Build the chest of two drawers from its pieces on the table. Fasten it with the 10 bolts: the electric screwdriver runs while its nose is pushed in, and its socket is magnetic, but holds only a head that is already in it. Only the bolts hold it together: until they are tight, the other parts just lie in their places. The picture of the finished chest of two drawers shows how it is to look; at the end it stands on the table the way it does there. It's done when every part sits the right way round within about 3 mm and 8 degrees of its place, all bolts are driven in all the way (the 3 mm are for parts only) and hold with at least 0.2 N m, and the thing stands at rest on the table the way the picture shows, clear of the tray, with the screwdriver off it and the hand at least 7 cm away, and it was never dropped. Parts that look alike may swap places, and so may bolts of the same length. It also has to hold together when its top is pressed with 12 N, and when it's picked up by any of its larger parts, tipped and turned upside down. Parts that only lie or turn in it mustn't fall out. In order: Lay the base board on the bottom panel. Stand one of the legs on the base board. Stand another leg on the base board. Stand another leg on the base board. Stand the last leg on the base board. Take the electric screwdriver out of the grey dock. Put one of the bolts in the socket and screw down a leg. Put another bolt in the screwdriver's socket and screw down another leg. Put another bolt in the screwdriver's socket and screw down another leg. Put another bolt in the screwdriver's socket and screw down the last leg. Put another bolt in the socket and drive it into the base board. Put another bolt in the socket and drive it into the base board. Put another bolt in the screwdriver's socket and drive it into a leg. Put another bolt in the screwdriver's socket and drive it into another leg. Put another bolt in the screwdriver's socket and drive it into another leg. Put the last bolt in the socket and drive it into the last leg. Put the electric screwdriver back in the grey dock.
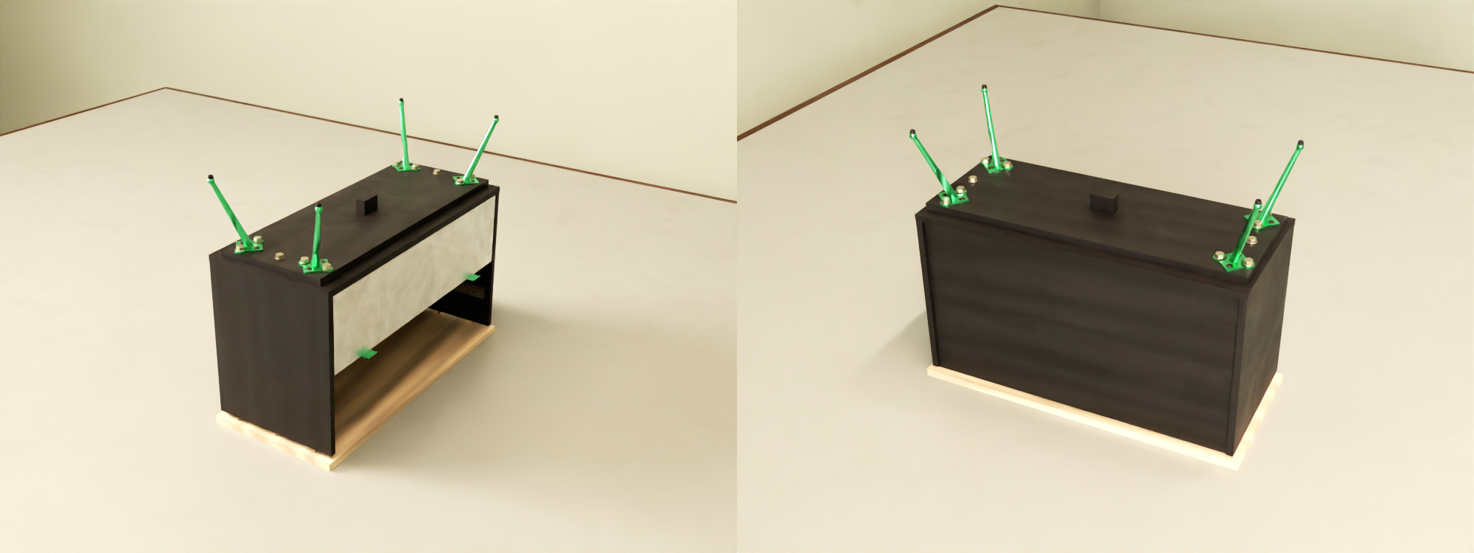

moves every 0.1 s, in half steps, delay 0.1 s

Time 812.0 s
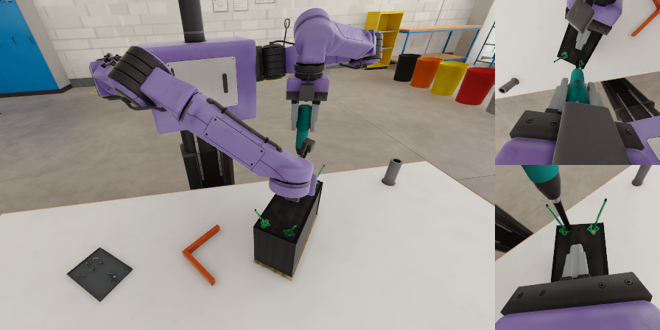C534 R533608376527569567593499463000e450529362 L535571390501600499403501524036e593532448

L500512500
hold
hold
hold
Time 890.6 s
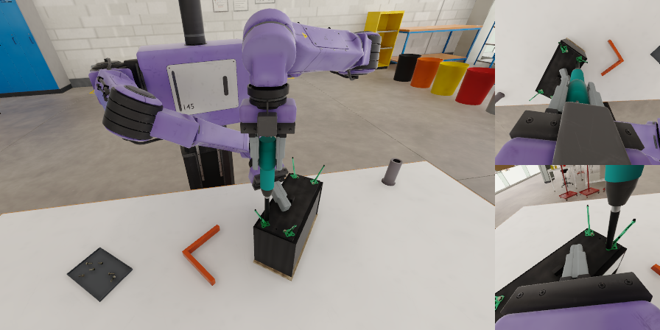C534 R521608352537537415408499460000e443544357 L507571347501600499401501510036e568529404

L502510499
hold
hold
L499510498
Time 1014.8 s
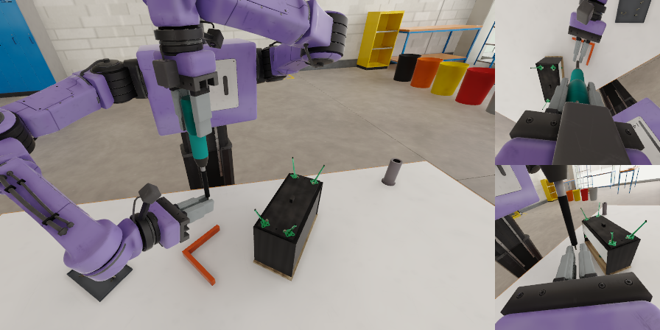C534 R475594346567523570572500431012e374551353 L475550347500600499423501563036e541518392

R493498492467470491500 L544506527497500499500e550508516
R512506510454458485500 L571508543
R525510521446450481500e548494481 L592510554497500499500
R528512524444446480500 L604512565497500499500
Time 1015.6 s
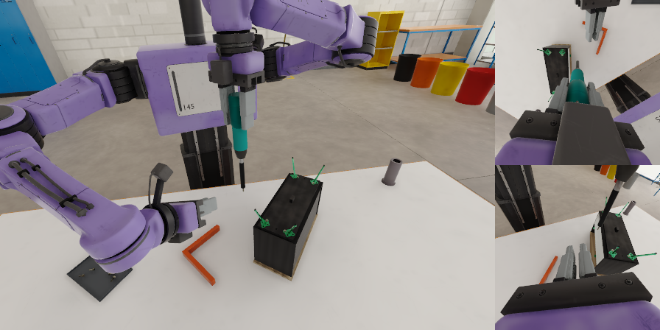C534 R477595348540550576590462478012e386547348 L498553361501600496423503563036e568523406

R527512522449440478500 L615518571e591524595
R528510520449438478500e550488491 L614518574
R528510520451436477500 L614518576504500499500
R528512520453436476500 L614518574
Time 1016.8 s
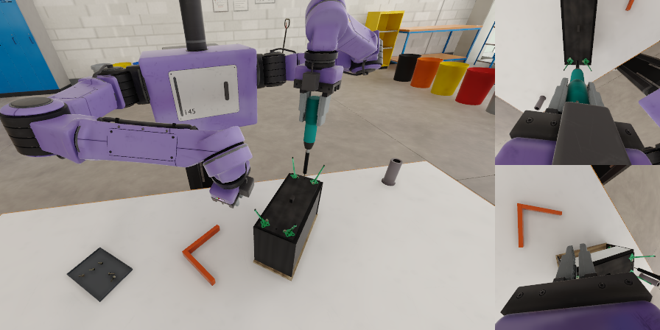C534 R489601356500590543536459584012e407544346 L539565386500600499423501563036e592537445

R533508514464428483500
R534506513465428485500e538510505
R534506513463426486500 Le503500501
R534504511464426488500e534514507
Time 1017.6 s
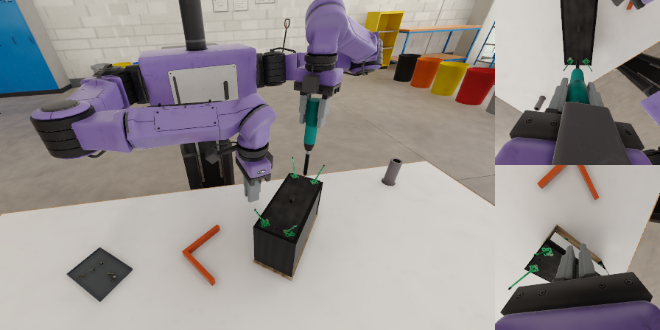C534 R499603360497600503457496590012e418546347 L540566386501600499423501563036e592536445

R537506514463428492500
R539504514462428495500 L500498500
R539502514462428495500e522520509
R537502514460428495500
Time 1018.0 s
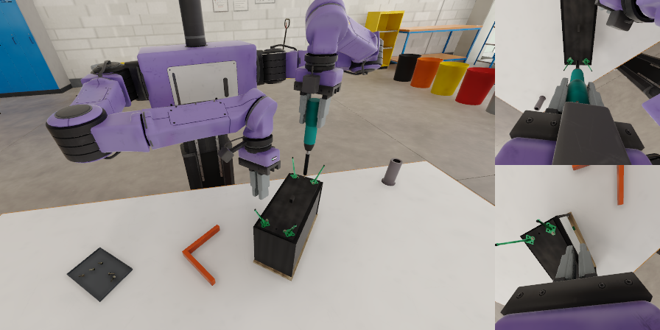C534 R505604361504599484426514566012e423549348 L540566386501600499423501563036e592536445

R538502516460428495500e516526509
R540502517458428496500
R540500517457430498503e516522509
R542498517455430499500
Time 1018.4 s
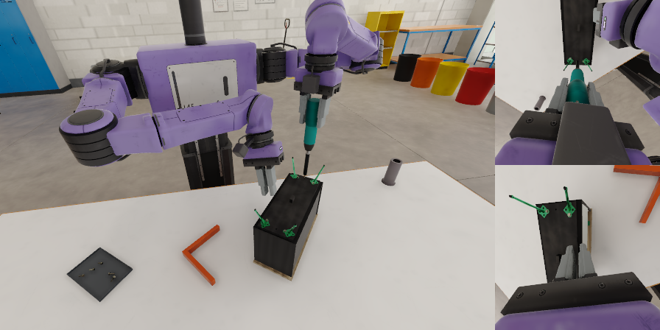C534 R512605363518592465406527523012e426553350 L540566386501600499423501563036e592536446

R541498519455432499494
R541498519453432498500e510510505
R542496521451434499500
R542496521451434499500e508504504
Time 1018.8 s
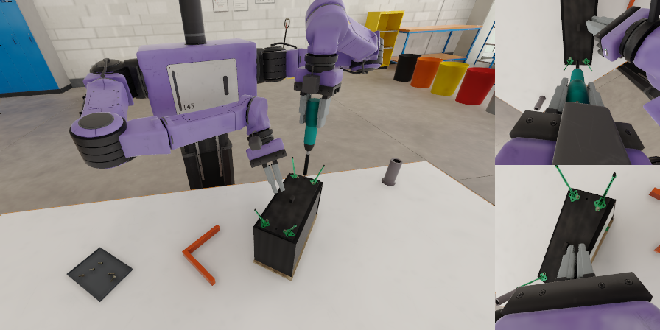C534 R518604366531583454405528486008e428554350 L540566386501600499423501563036e592536446

R544496522449436499500
R544496522448436497500
R542498523448438497492e509484501
R537498521453442498500
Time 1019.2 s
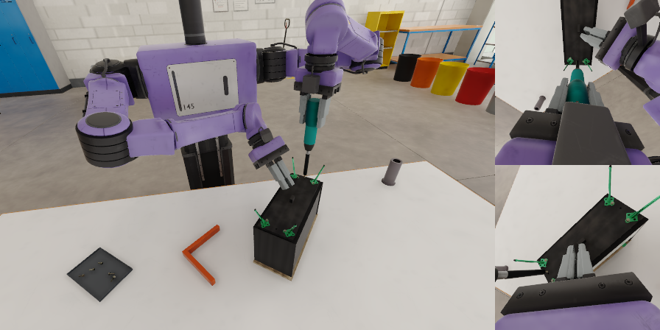C534 R525604369549569447417519447008e430554351 L540566386501600499423501563036e592536446

R531504516459450498500
R527514509470462498500
R522524503478476499500
R516530498e508510505
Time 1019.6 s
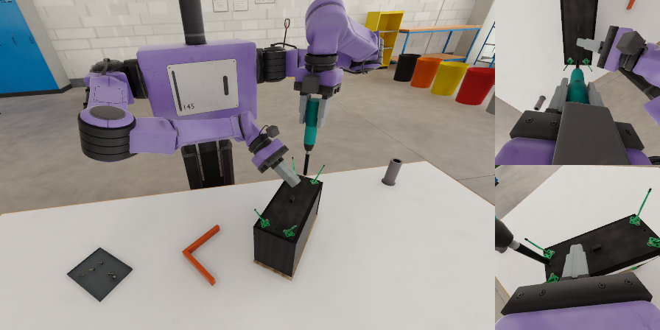C534 R531604371565556449436504423000e431551351 L540566386501600499423501563036e592536446

R512528498496494499500 Le499506498
R508520497e503512503
hold
hold
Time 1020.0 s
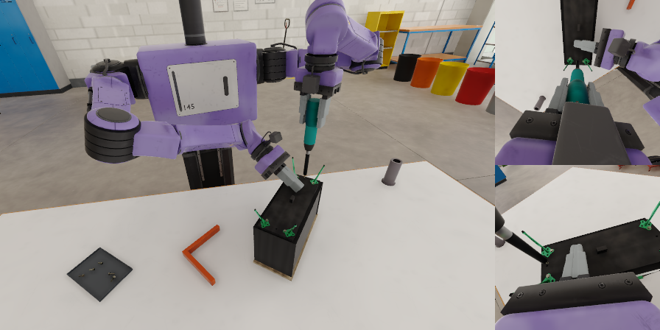C534 R533608371568553449440500420000e432553352 L540566386500600499423501563036e592536446

hold
hold
hold
hold
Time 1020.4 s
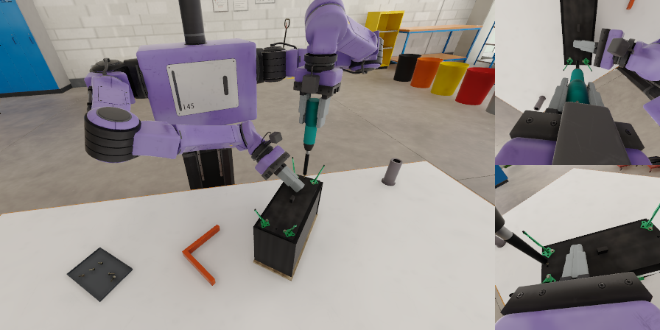C534 R534608371569552450441500419000e432552352 L539566386501600499423501563036e592536446

hold
hold
hold
hold
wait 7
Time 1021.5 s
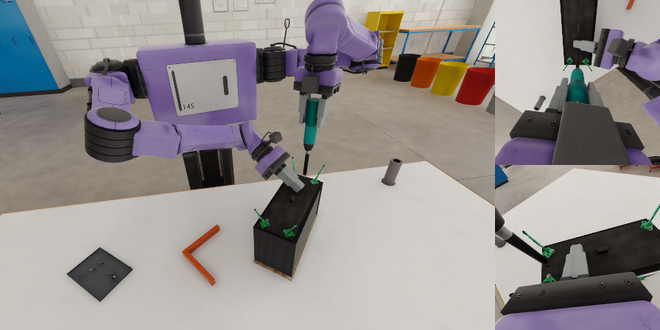C534 R534608371569552450441500419000e432552352 L539566386501600499423501563036e592536446

hold
hold
hold
hold
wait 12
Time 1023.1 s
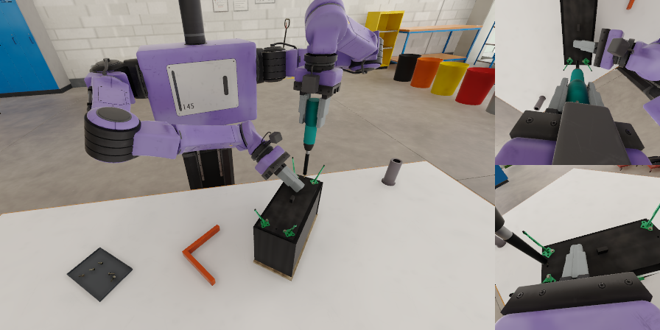C534 R534608371569552450441500419000e432552352 L539566386501600499423501563036e592536446

hold
hold
hold
hold
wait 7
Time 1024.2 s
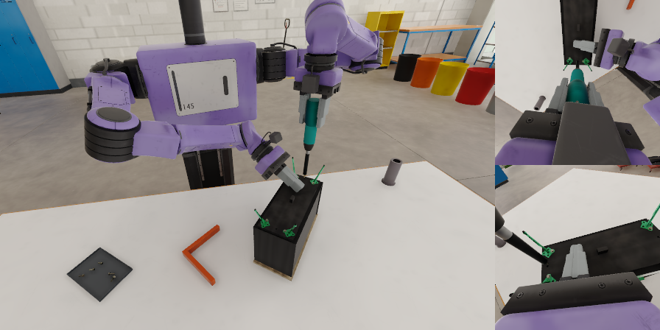C534 R534608371569552450441500419000e432552352 L539566386501600499423501563036e592536446

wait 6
L501502502
L504506505
L505510507
L505510507
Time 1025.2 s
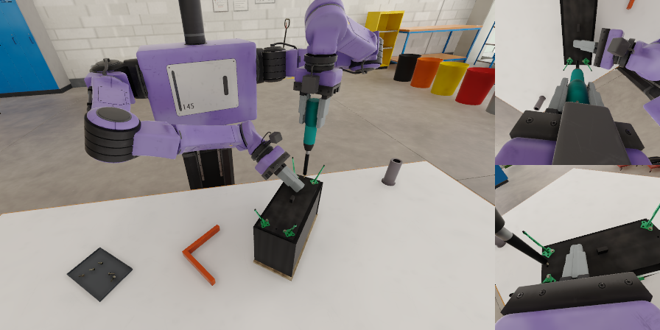C534 R534608371569552450441500419000e432552352 L540566387501600499423501563036e592536446

L503508503
hold
hold
L501500502
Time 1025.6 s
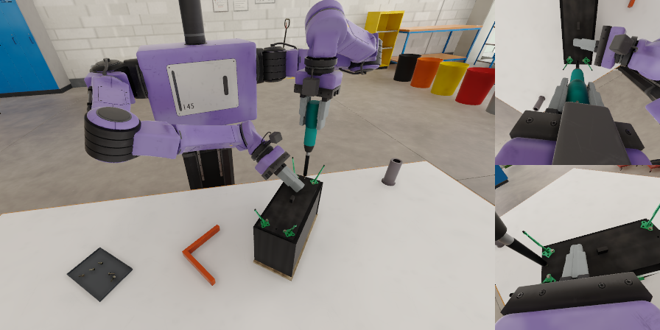C534 R534608371569552450441500419000e432552352 L540568387501600499423501563036e593537447

hold
L496500501
hold
L499500496
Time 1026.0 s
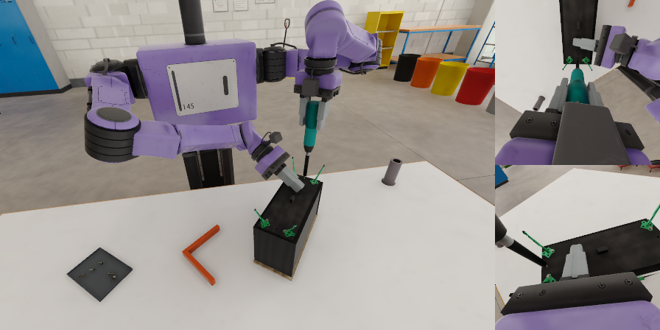C534 R534608371569552450441500419000e432552352 L540568388501600499423501563036e593537448

L501500497
L503500501
hold
L501498502
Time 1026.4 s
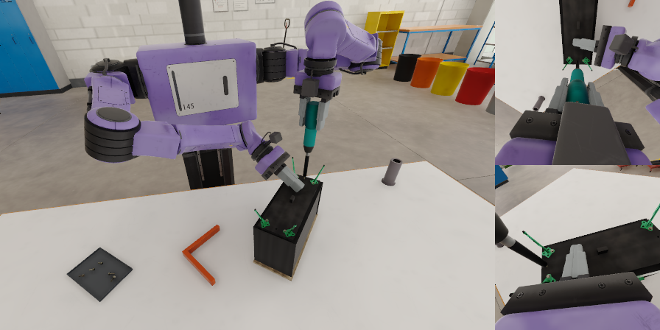C534 R534608371569553450441500419000e432552352 L540568388501600499423501563036e593537447

L499498498
hold
hold
hold
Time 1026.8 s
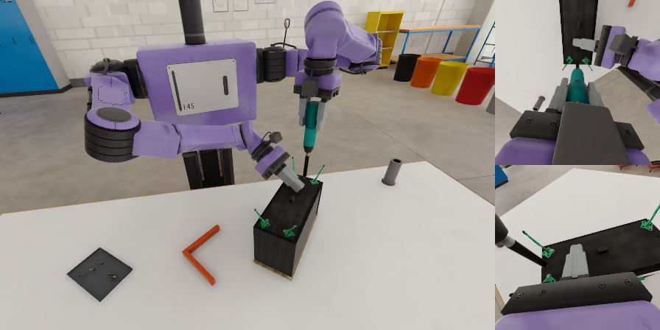C534 R534608371569553450441500419000e432552352 L540568388501600499423501563036e593537448

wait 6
L500500500
L500506500
L500510500
L500512500e501514502
Re500502500 L500512500
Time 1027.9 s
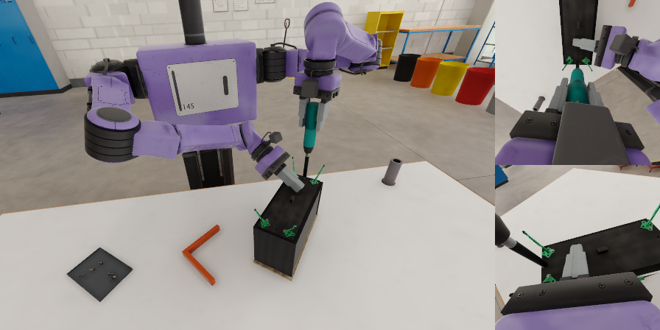C534 R534608371569553450441500419000e432552352 L540569388501600499423501563036e593537448

L500512500e501512502
L500514500
L502516499
hold
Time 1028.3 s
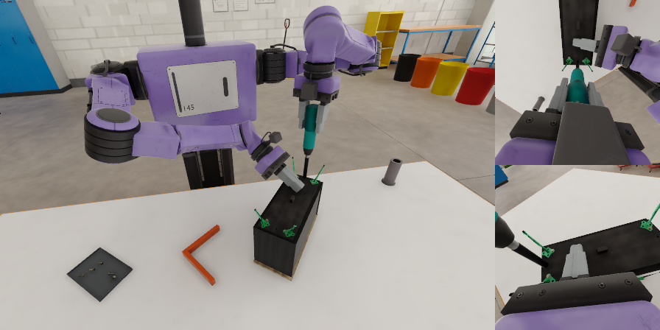C534 R534608371569552450441500419000e432553352 L540570388501600499422502563036e593538448

L502512499
hold
L500512500
hold
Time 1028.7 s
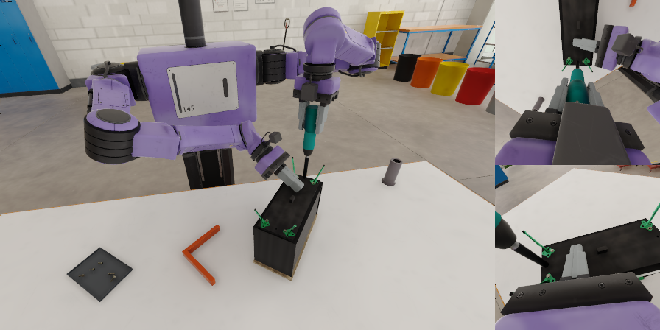C534 R534608371569552450441500419000e432553352 L540571388501600499422502563036e593539448

hold
L499512498
hold
hold
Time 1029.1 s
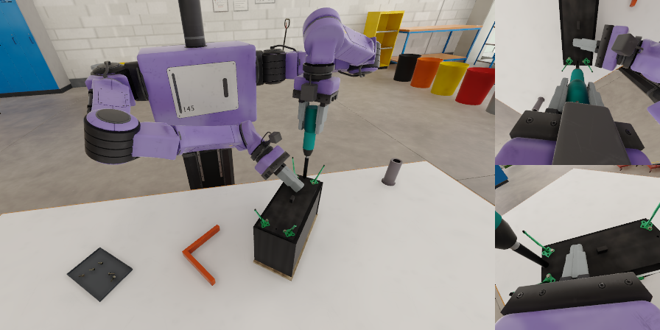C534 R534608371569552450441500419000e432553352 L540571388501600499422502563036e593539448

hold
hold
hold
L502512499
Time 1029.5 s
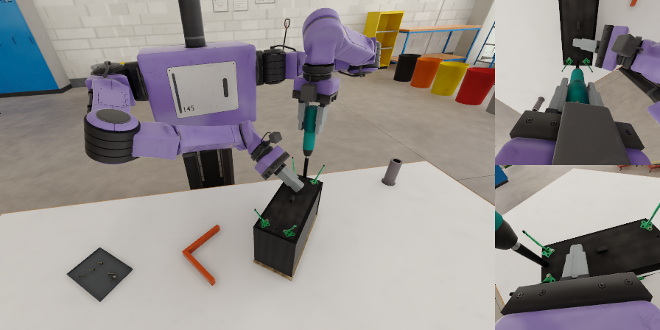C534 R534608371569552450441500419000e432553352 L540571388501600499422502563036e593539448

hold
hold
L499512498
hold
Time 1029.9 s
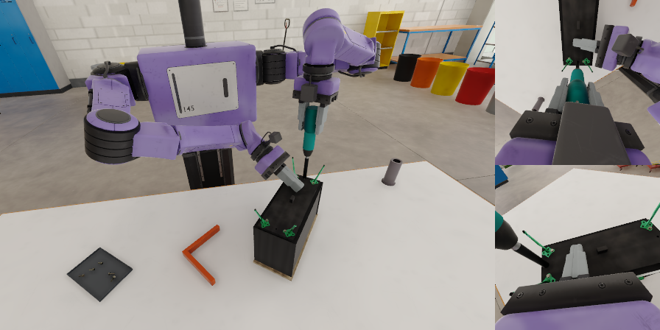C534 R534608371569552450441500419000e432553352 L540571388501600499422502563036e593539448

L499514498
hold
L501512497
hold
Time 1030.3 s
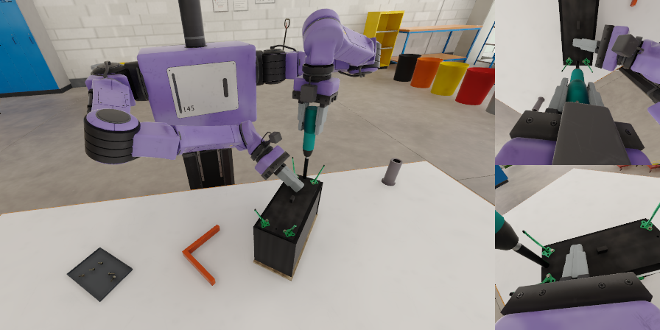C534 R534608371569552450441500419000e432553352 L540571388502600499422502563036e593539448

L502512499
hold
hold
hold
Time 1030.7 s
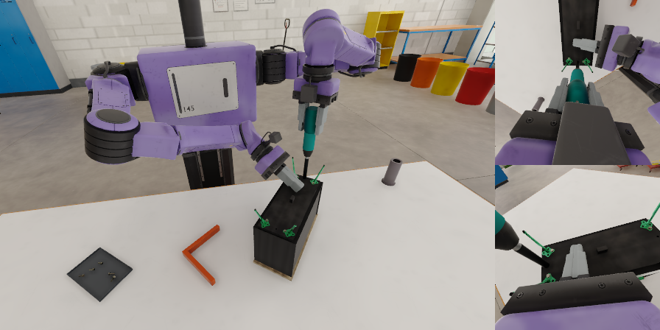C534 R534608371569552450441500419000e432553352 L540572388501600499422502563036e593539448

hold
hold
hold
hold
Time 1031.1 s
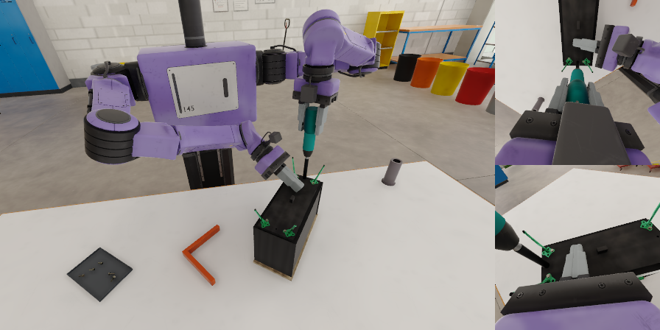C534 R534608371569552450441500419000e432553352 L540572388501600499422502563036e593539448

hold
hold
hold
L500510500
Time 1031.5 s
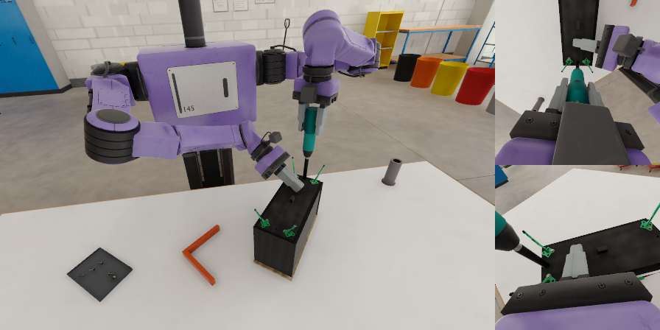C534 R534608371569552450441500419000e432553352 L540572388501600499422502563036e593539448

hold
hold
hold
hold
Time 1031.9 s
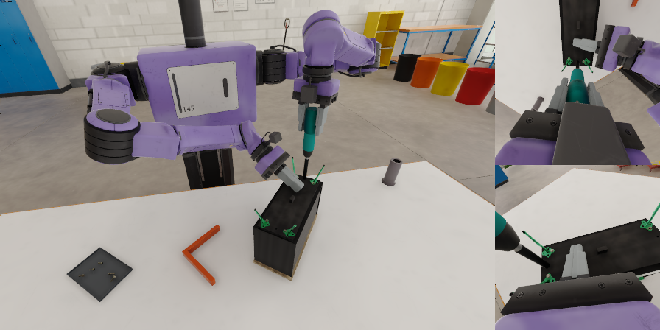C534 R534608371569552450441500419000e432553352 L540572388501600499422502562037e593539448

hold
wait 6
L502506499
L502496499
L502484499
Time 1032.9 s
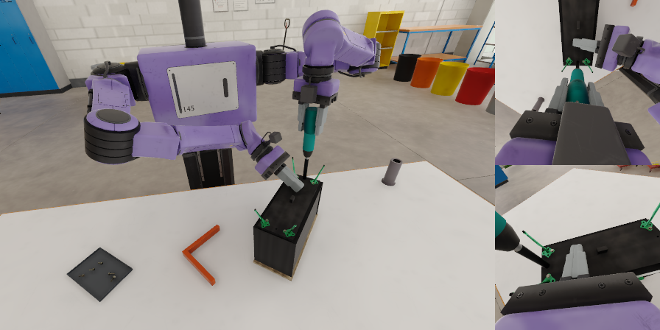C534 R534608371569552450441500419000e432553352 L540572388501600499422502563037e593539448

L500476500
L499470498
L494460496
L494464494
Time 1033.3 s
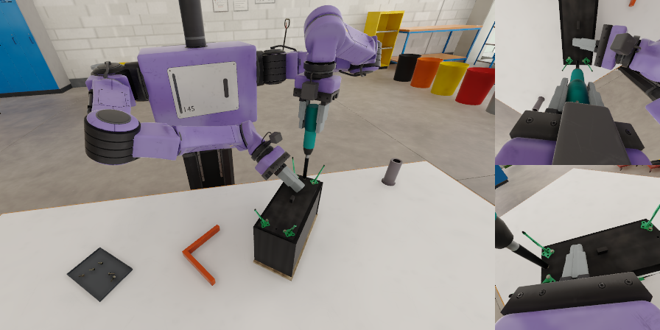C534 R534608371569553450441500419000e432553351 L540569388501600499423501563037e593538448

L494476494
hold
hold
hold
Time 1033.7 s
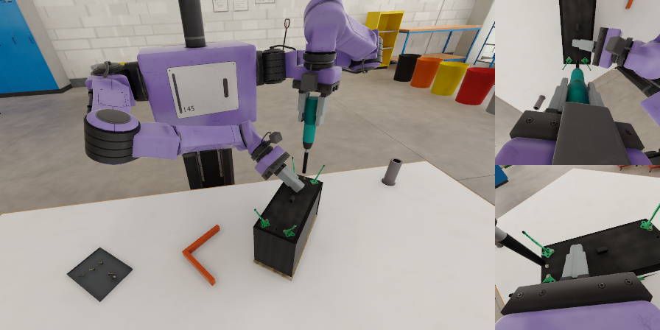C534 R534608371569553450441500419000e432553352 L539565387501600499423501563037e592535446

hold
L500498500
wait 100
R497498499
R497474499
R481464494506508504500
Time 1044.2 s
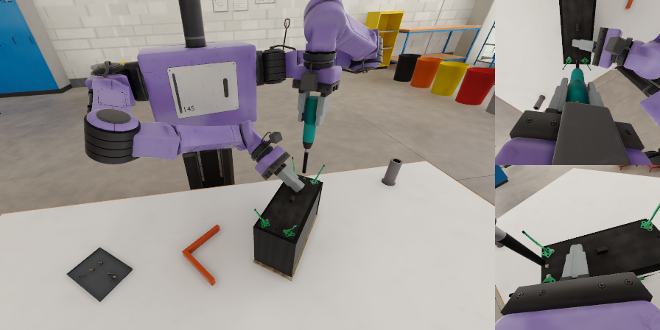C534 R534608371568553450441500419000e432553351 L539565387501600499423501563037e592535446

R447470483513522506500e467488486
R407496472521538512500
R378520461528550513500e434518481
R358534455533558514500
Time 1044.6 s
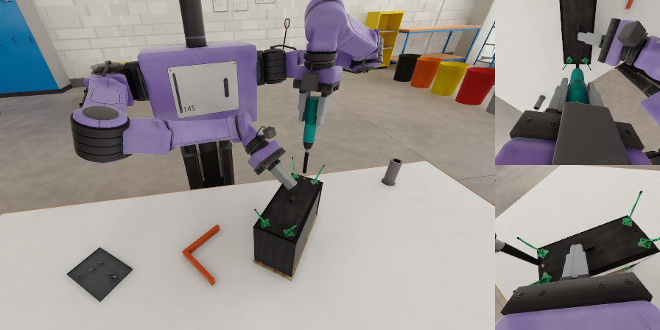C534 R525604368560559446432503427000e428551350 L539565387501600499423501563037e592535446

R350540456534562513500e417522483
R347542457536566511500
R348540461537568508500e407516489
R350538461538570505500
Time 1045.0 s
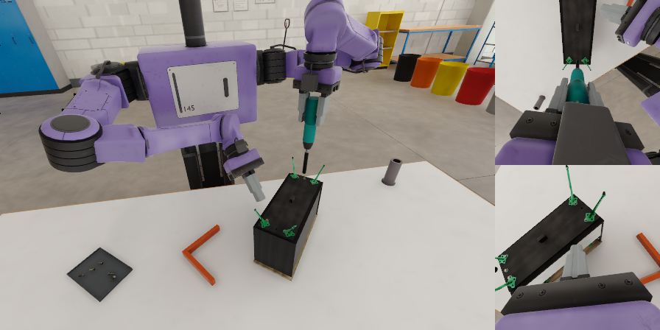C534 R499611361535574443410511458000e412554347 L539565387500600499423501563037e592535446

R350538461537572504500e393506498
R352538460537572502500
R352538460538574499500e379504514 L500498500
R352538460537576495500
